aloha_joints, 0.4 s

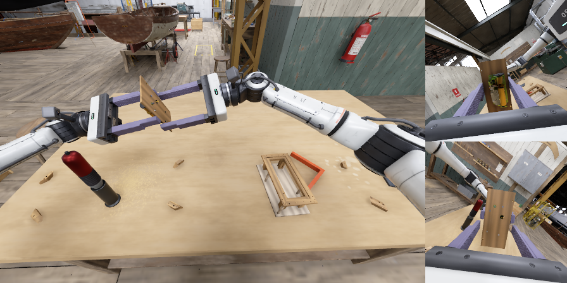R joints 78 23 -74 75 -38 49 -95, 527 119 1030, -7 97 -22, 88 16 44, 90. L joints 62 58 -69 83 2 65 -129, 513 142 1051, 6 -97 22, -88 -16 -45, 73. Torso joints 284. Base. Camera 153 -3 1258, 73 -2 -68, -3 -100 0
[1.080, 1.004, -1.208, 1.443, 0.039, 1.136, -2.255, 0.57, 1.354, 0.406, -1.286, 1.314, -0.666, 0.850, -1.651, 0.70, 0.284, 0.000, 0.000, 0.000]

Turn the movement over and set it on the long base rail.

[1.079, 1.004, -1.207, 1.444, 0.040, 1.136, -2.256, 0.52, 1.354, 0.406, -1.287, 1.316, -0.665, 0.848, -1.646, 0.39, 0.284, 0.000, 0.000, 0.000]
